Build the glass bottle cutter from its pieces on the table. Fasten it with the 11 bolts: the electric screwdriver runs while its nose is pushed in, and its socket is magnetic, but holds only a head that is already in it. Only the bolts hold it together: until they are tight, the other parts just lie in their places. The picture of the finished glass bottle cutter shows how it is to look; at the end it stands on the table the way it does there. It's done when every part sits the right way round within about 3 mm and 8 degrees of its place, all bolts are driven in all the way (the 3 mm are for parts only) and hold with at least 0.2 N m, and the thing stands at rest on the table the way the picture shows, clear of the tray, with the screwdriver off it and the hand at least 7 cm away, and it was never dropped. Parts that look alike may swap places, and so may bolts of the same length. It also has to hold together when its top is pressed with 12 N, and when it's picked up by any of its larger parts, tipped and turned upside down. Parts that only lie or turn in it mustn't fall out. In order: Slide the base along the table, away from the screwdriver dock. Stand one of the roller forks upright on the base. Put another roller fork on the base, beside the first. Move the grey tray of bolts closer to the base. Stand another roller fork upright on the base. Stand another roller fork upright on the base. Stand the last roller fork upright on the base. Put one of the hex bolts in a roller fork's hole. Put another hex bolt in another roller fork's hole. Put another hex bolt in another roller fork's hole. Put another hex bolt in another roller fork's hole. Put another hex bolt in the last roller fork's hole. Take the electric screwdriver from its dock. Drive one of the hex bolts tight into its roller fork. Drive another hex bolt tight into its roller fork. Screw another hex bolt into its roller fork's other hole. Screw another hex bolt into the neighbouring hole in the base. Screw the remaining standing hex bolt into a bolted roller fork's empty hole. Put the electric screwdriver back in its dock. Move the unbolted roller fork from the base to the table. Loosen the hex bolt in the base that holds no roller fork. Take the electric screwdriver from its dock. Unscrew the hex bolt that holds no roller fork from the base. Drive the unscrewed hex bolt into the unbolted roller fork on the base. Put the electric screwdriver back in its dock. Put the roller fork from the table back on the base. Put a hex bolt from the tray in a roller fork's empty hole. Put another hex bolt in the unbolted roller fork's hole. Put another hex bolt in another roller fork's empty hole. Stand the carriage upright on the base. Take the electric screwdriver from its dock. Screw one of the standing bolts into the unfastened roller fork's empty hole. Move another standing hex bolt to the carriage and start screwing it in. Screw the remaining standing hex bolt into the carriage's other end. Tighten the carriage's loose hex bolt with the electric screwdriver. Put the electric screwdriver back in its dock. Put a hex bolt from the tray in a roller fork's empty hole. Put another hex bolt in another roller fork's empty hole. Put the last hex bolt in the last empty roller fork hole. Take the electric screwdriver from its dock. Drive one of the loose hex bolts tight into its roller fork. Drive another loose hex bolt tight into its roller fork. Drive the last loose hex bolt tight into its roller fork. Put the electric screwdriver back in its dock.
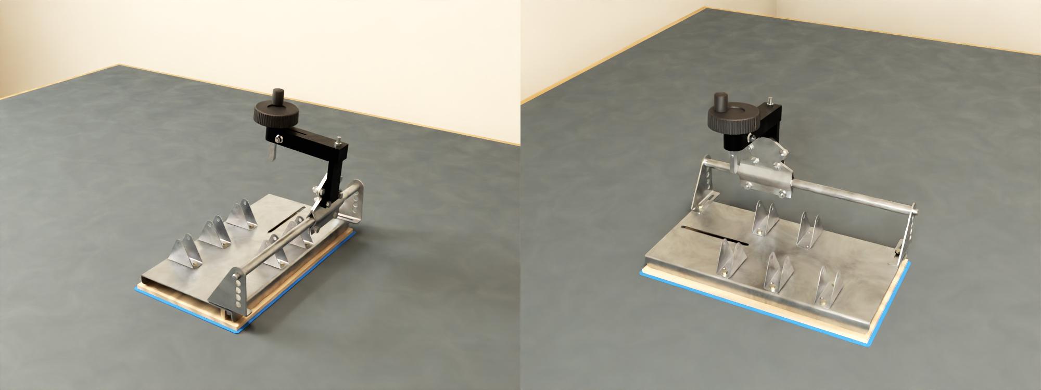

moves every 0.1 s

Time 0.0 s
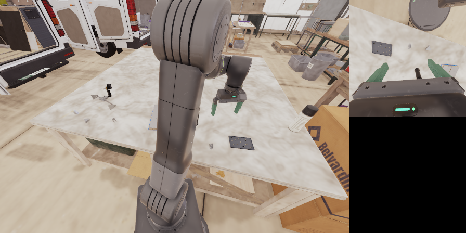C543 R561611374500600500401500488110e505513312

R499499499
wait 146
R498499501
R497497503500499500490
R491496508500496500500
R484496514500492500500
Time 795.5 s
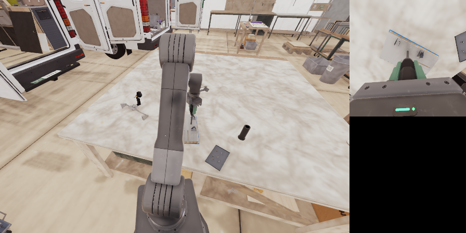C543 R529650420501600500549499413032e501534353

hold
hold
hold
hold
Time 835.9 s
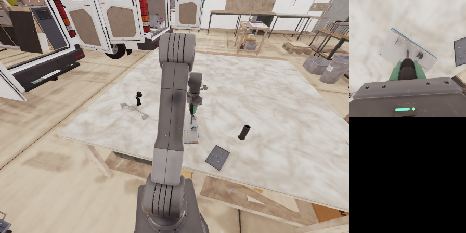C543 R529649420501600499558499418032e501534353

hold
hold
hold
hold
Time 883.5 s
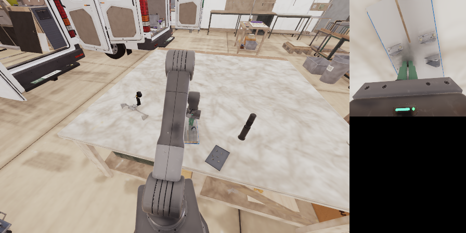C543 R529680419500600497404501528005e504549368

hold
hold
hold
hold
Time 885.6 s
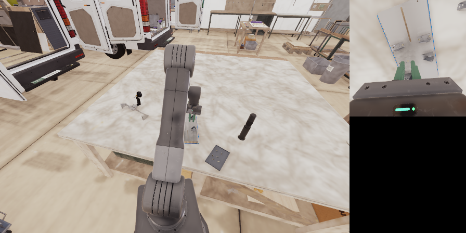C543 R529670419500600497403501526016e504544363

hold
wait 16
R500498499
R501495498
R505490498500501500538
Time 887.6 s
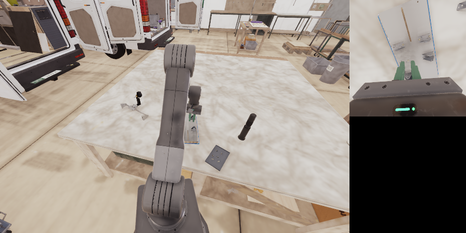C543 R530669418500600497403501526016e504543362

R512483497500504500500
R521477495501506500500
R529472491501508500500
R535469489500509499500
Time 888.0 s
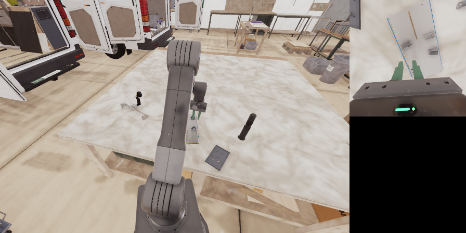C543 R536662417499600497405500532024e508539357

R537469489500510499500
R538472489500510500500
R540474488500510500500
R542476487501510499500
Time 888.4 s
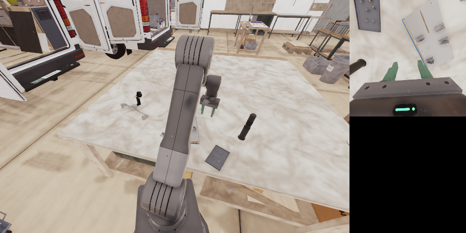C543 R555649412499600498412500547054e515535350

R542478486501510499500
R542479485500510500500
R542477485500510500500
R543476485500510499500
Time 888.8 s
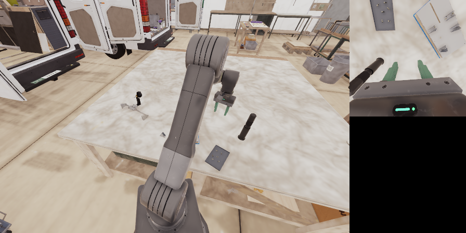C543 R573639406499600499420500560054e522534345

R544477485500510499500
R545480485500510499500
R545482485501510499500
R545483484501510499500
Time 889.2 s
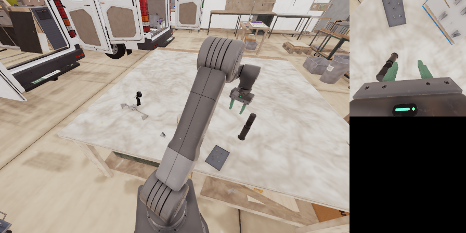C543 R592631400500600499430500571054e530535342

R544486485500510499500
R541491487500510499500
R534495489500508500500
R526498491500505500500
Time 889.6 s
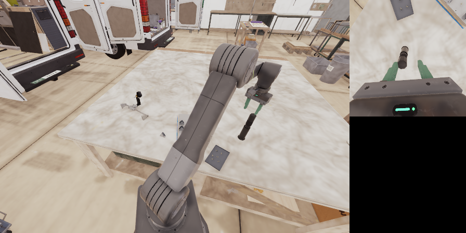C543 R610627394500600499440501580054e539539341

R515500494500503499500
R506501497
R501501498
R500500499
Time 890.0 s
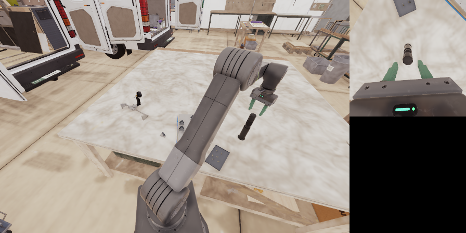C543 R614627393501600499442501582054e542541341

hold
hold
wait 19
R499501499
R499504499501499500500
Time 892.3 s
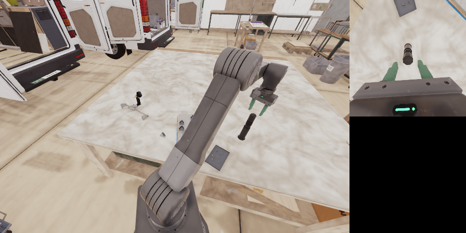C543 R614627393501600499442501582054e542541341

R498511499501498500500
R498518499500498500500
R498524500
R498527499500499500500
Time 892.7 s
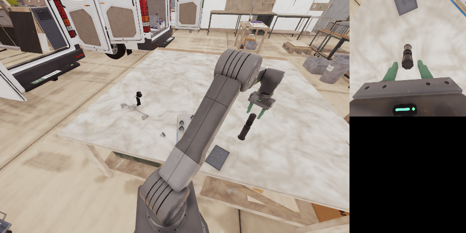C543 R614635393501600500440501580054e543543343

R498529498
R499529497
R500528498
R500523499
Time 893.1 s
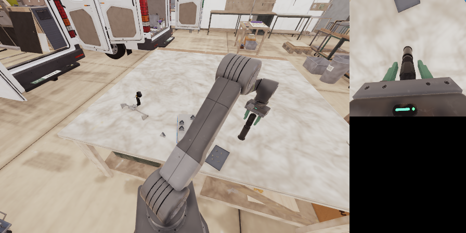C543 R614646392500600500440501580054e546547345

R499517499
R499511499
R500506500
R500503500
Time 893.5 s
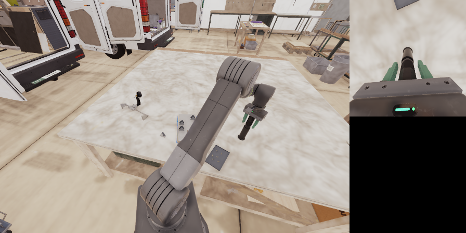C543 R614654393500600500440501580054e547549346

hold
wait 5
R499500499500500500460
R499500499500500500460
R499500499500500500460
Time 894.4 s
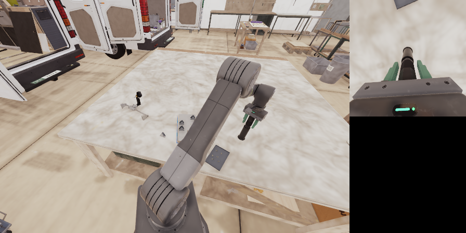C543 R614654393501600500440501580039e547549347

R499500499500500500460
R498500500500500500467
hold
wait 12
R498496500
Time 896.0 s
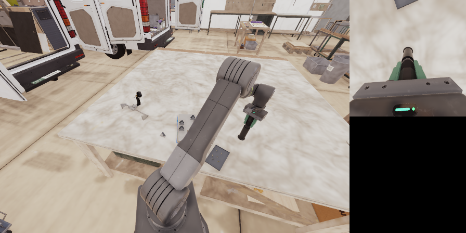C543 R614654393501600499440501580033e547549347

R499492500
R498481501
R499471500
R499464499
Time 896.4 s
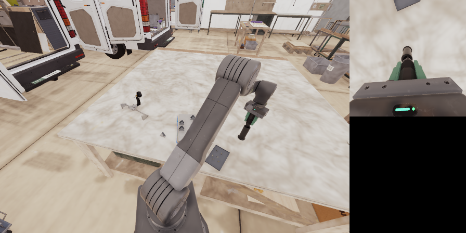C543 R614649393501600499440501580033e546547345

R499462498
R499461498
R499461498
R500463499
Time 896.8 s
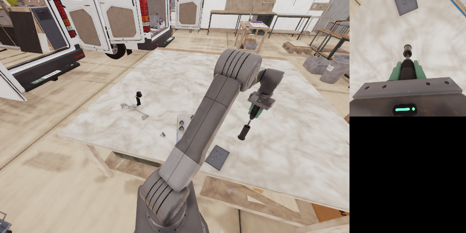C543 R614632393501600499440501580033e542542342

R499467501
R499475501
R499483500
R499491499
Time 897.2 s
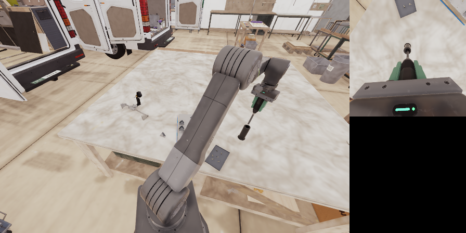C543 R614622393501600499440501580033e541540340

hold
R499498499
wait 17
R498497499
R497495499
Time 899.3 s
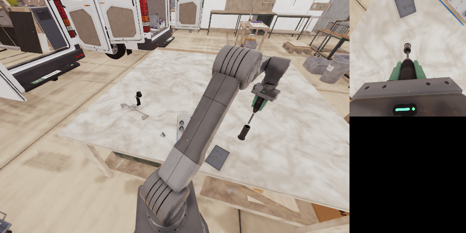C543 R613620393501600499440501580033e541539340

R491493500501502500500
R484493503501504500500
R474494506500506500500
R465496510500509500500
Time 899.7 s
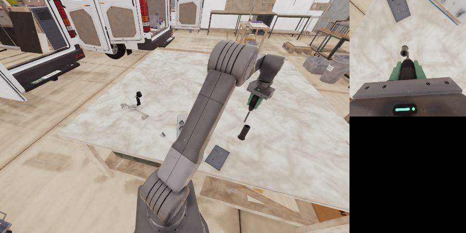C543 R605619396501600500446501584033e536536339

R459498513500510500500
R457499515500510500500
R457501514500510501500
R458503512500510501500
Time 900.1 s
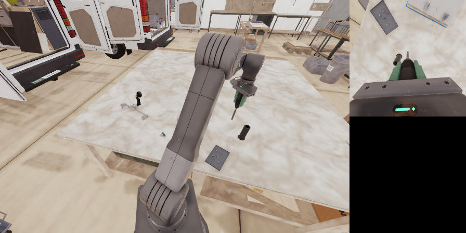C543 R588620402500600499459501591033e527532339

R460505511500511500500
R461507512500511500500
R461510512500510500500
R460511512500510500500
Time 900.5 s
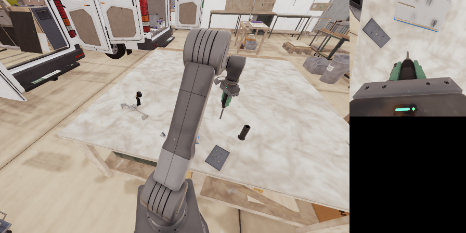C543 R571624408501600499474501597033e519530340

R460510512501510500500
R459510511501510501500
R459512511500511501500
R459513512500511500500
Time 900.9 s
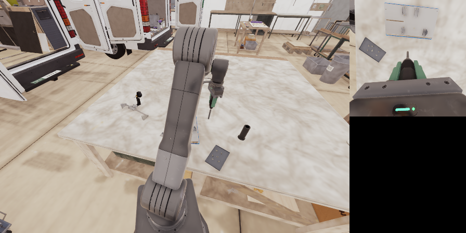C543 R554629413500600500490500599033e512529343

R460514511500510500500
R462517509500510500500
R464519508500510501500
R466519507500510501500
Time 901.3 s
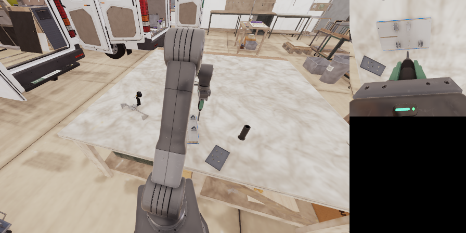C543 R539638418500600499505501600033e506530346

R471517507501509500500
R476516505501507500500
R484512503500504500500
R491507501500502500500
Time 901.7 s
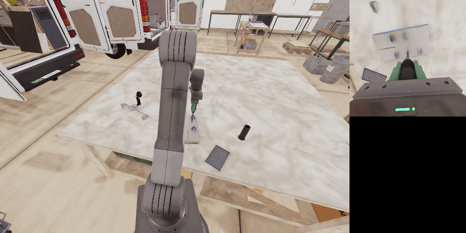C543 R530644420500600500513500599033e502532350

R497503500
R499500499
hold
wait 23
R499501499
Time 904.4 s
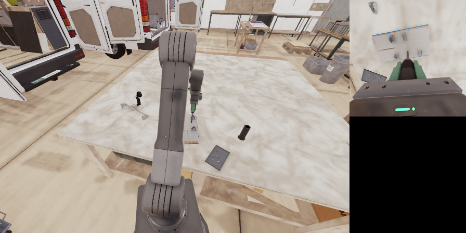C543 R530645420500600500514500599033e502533350

R499504499
R499506498
R499506498500501500500
R500504499500506500500
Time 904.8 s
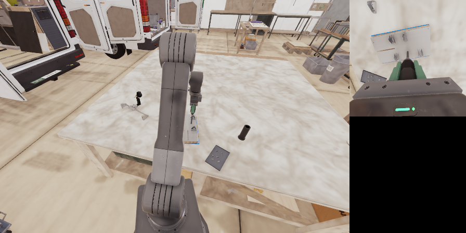C543 R529648420500600500514500599033e502533352

R500502500500511500500
R499500500500514500500
R499499498501514500500
R499499498501514500500
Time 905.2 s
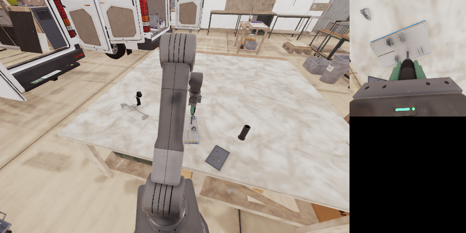C543 R529649420500600500532500595033e502534352

R499498498500514500500
R500498498499514500500
R500498499500514500500
R500498499500514500500
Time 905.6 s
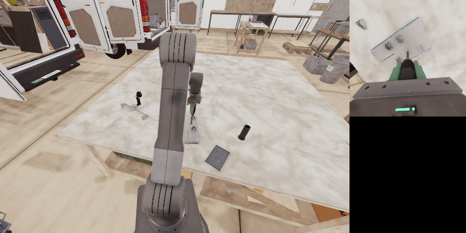C543 R529649420500600500551500586033e502534352

R499498500500514500500
R499499500500514500500
R498499499500514500500
R498498498500514500500
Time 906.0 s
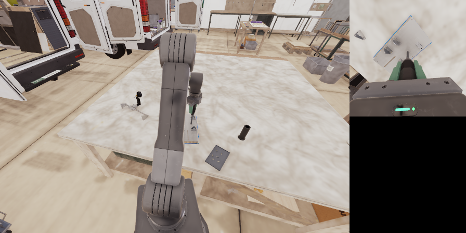C543 R529649420500600500568500573033e502534352

R498497498500514500500
R499497497500514501500
R499497497500514501500
R500497497500514501500
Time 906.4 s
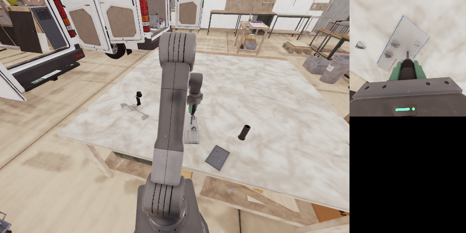C543 R529649420500600501582499557033e502533351

R500497498499514501500
R500497499499514501500
R500497500499514500500
R499497500499514500500
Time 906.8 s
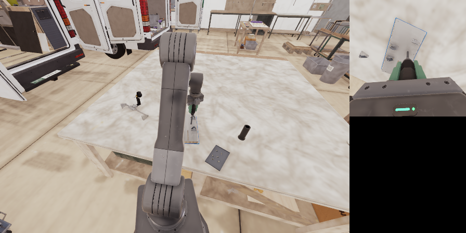C543 R529649420500600501592500539033e502533352

R499498500499513500500
R499499499500513500500
R499498498500513500500
R500499498500509500500
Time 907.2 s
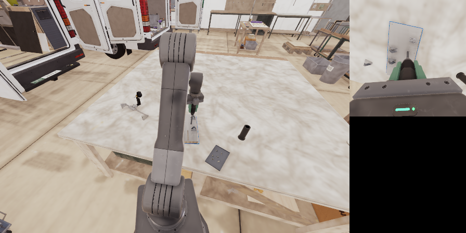C543 R529649420500600501598500520033e502534352

hold
hold
hold
hold
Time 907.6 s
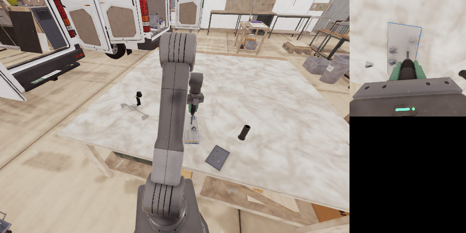C543 R530649420500600501599500517033e502534352

hold
hold
hold
hold
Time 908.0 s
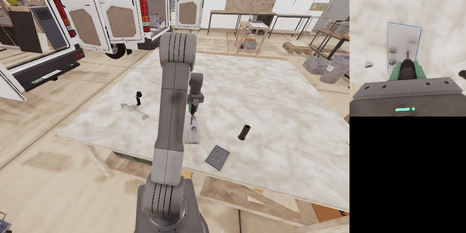C543 R530649420500600501598500517033e502534352

hold
hold
hold
hold
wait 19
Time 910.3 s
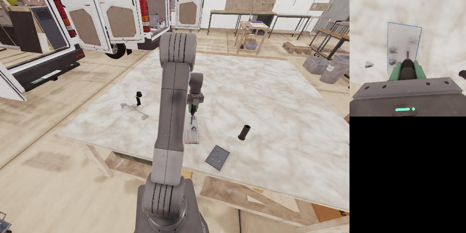C543 R530649420500600501598500517033e502534352

hold
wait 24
R499498499500491500500
R499498499500469500500
R499498499500450500500
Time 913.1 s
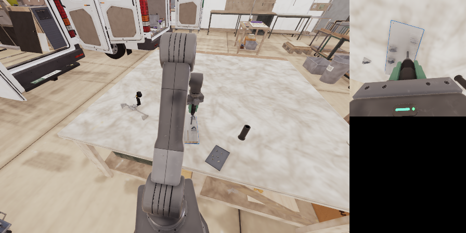C543 R530649420500600501593500537033e502534352

R499498499500442500500
R498499499500441500500
R498499499500441500500
R498498499500441500500
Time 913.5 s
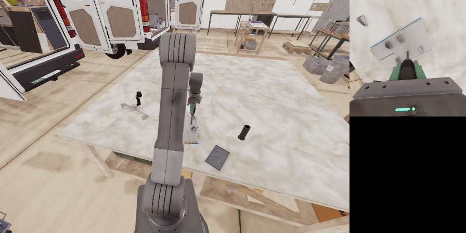C543 R529649420500600500533500594033e502534352

R499498498500441501500
R499498498500441501500
R499498498500441501500
R499499498500441500500
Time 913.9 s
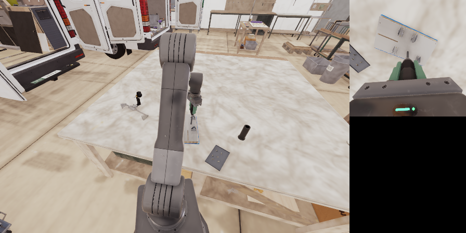C543 R529649420500600500449500586033e502534352

R499499499500441500500
R500499499499441501500
R500499499499441501500
R499499498500441501500
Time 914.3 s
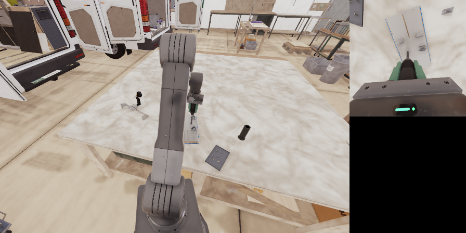C543 R530649420500600499404500527033e502534353

R499499498500440500500
R499499499500440500500
R499498499500441500500
R499498499500441501500
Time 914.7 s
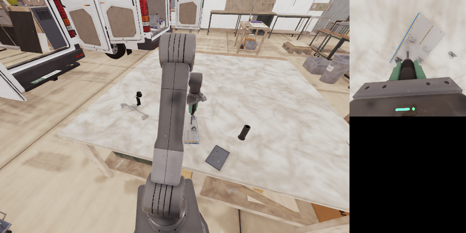C543 R530649420501600500418501443033e501534352

R499498499500441501500
R499498499500441501500
R499498499500441500500
R499498499500441500500
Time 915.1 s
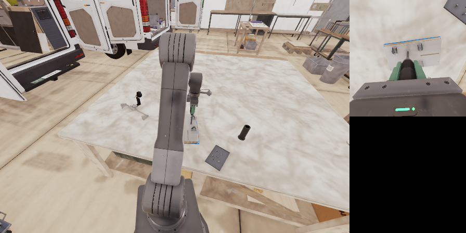C543 R530649420501600500491500400033e501534352

R499498500500441501500
R499498500500450501500
R499497499500472501500
R499495499
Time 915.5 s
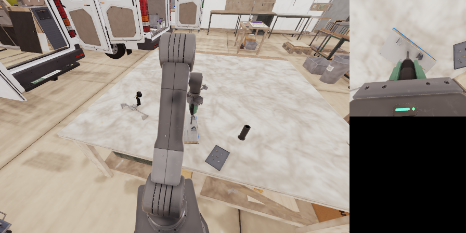C543 R529649420501600500564499423033e501534352

R499494499
R499495499500509500500
R499497499500531500500
R500498499500550500500
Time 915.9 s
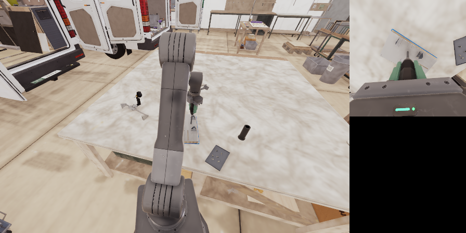C543 R529648420500600500548500412033e501533352

R500498499500558499500
R500498498500559499500
R499499498500559500500
R499499498500559500500
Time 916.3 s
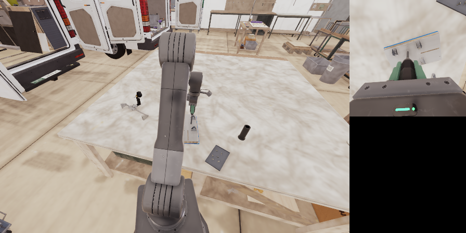C543 R530648420501600500465500407033e501533352

R499498499500559500500
R499498499500559500500
R500498498500559500500
R500498498500559500500
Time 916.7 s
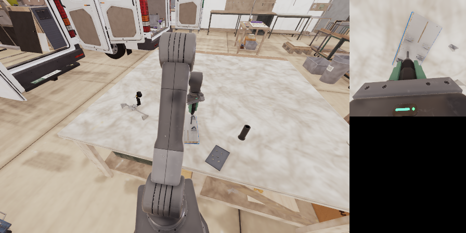C543 R529648420501600499410500457033e502533352

R499498499500559500500
R499499500500559500500
R499499499500559500500
R500498499500559500500
